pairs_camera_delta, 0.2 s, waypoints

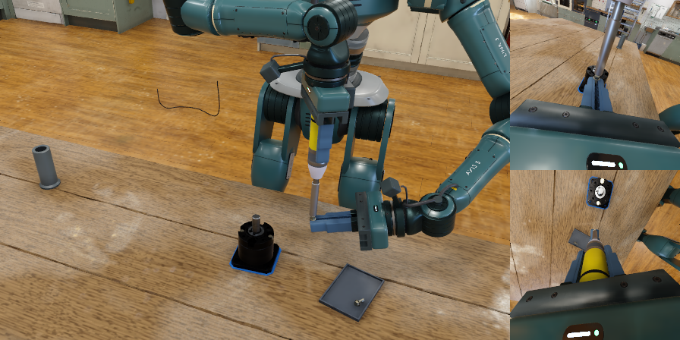R 106 -35 806, 0 84 55, -14 -54 83, 34. L 114 98 891, -97 10 20, 12 -55 83, 4. Base. Camera 676, 1 -84 -55

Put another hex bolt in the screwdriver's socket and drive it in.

R: position x=+1 y=+4 z=+3 rotation rx=-0.2 ry=+0.0 rz=+0.0 grip=-12 | L: position x=+0 y=+0 z=+0 grip=-4 | base forward=+0 left=+0 turn_left=+0.0
